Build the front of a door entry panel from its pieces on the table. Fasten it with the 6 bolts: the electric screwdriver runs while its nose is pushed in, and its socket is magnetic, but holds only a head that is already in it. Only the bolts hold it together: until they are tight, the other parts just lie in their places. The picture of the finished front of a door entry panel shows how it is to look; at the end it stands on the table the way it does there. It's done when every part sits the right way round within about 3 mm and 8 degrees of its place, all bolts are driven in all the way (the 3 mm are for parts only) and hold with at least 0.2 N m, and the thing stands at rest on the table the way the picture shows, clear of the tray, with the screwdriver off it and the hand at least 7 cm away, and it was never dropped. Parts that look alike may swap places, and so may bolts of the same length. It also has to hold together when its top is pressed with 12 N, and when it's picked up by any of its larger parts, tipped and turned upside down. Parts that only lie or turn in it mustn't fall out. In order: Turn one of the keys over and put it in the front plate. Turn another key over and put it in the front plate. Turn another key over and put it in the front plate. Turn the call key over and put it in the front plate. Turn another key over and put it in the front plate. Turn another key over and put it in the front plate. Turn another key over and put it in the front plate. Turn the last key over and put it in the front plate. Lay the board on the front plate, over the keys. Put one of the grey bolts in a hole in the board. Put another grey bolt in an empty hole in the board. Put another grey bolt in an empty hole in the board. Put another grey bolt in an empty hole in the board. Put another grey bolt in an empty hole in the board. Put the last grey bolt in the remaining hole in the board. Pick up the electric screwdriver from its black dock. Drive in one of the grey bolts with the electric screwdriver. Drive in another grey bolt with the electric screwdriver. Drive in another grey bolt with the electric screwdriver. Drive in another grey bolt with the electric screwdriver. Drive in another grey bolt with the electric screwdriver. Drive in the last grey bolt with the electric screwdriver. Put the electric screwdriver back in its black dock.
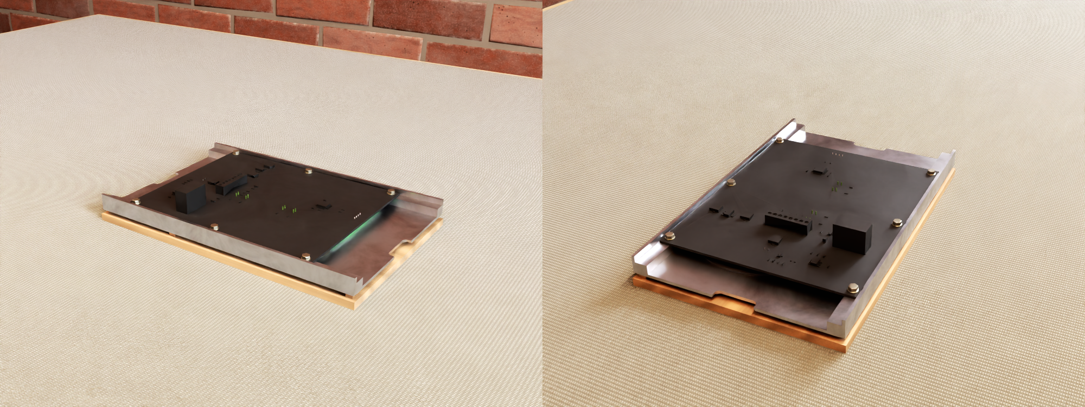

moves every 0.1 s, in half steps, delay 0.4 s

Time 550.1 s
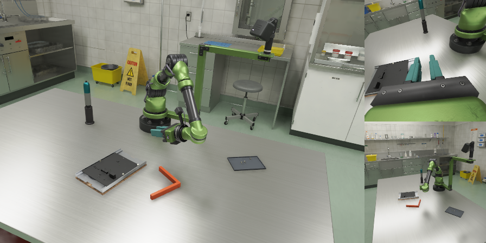C527 R487640511431532564568500573024e502572529

R595496539497548497500
R596500535496546499500
R597504531496546499500e518498511
R599510523496548499500e511500505
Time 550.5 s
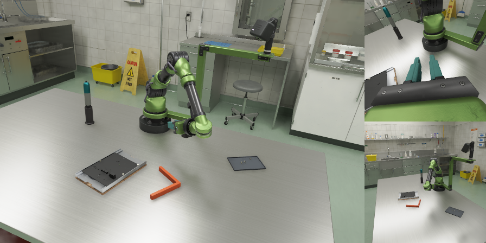C527 R506638523456536583588500547024e503570531

R602512515496546499500e508502502
R603516510494544498500e508504500
R603520503494544500500e506504500
R602524499496546501500e507506498
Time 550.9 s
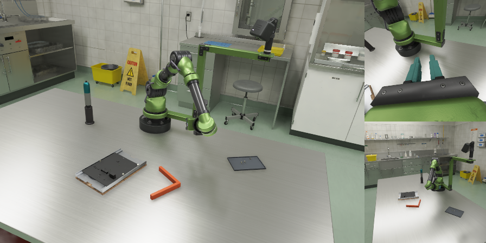C527 R527638530487538591599500514024e506570533

R602526493496544501500e511508499
R599528488494542500500e508512494
R598530481494540500500e507514491
R594534474496538501500e508522486
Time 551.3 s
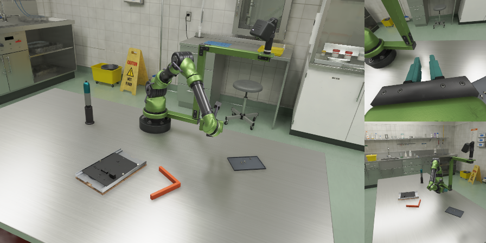C527 R549642531517541590598501481024e508572533

R589538469496536501500e511528482
R587540464496534501500e514534481
R584542459498532501500e516540479
R573546462497528503500e514542479
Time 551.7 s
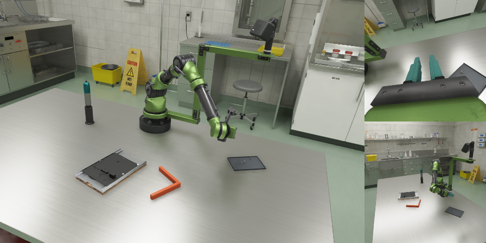C527 R570648527541544580589501454024e510575531

R558546468498522501500
R537544479498516499500
R518542488
R506532493498504501500
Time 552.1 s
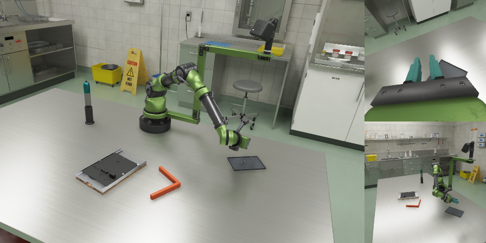C527 R588657520556546569577501436024e514584526

R503522497
hold
R500504500
hold
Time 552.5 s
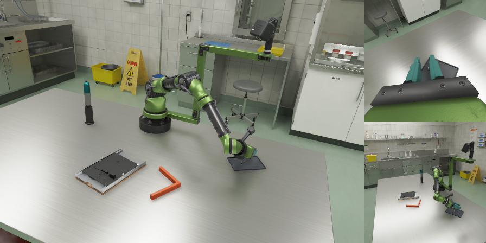C527 R593665517561547564572501431024e516590524

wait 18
R500500500500500500494
hold
hold
R500502500500500500495
R499508498
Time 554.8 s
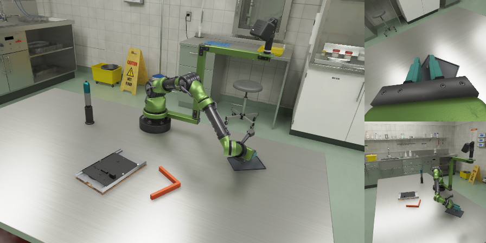C527 R593667517561547563572501430024e516591524

R499516498
R501520498
R500518500
R500514500
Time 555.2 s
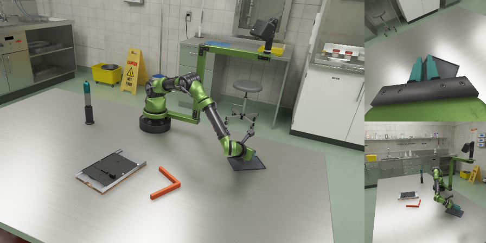C527 R593667517561547564572501430013e516591524

R500510500
R500506500
hold
hold
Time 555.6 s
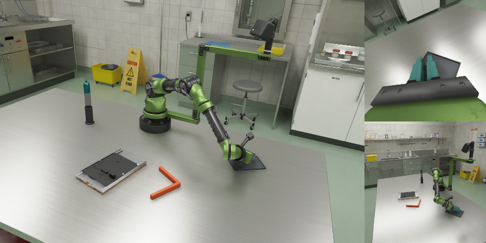C527 R593671516561547564572501430013e517594523

hold
hold
hold
hold
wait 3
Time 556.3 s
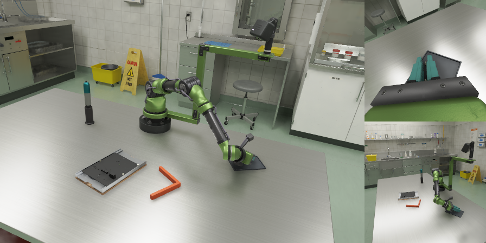C527 R593672516561547564572501430013e517595523

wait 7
R498502499
hold
R500500500500500500495
hold
hold
hold
hold
R500500500500500500497
hold
hold
hold
